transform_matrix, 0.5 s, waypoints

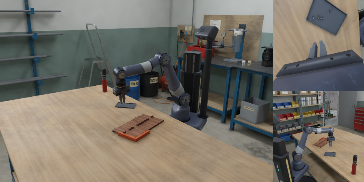R 428 -311 75, -24 -7 -97, -85 49 18, 11. Base. Camera 1806 550 660, -84 -46 -30, -48 88 0
matrix: -0.466 -0.850 -0.244 0.428 -0.866 0.495 -0.068 -0.311 0.179 0.180 -0.967 0.075; gripper: 0.011
base: 0.000 0.000 0.000

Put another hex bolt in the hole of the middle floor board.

matrix: -0.432 -0.842 -0.323 0.373 -0.674 0.540 -0.504 -0.377 0.599 0.000 -0.801 0.070
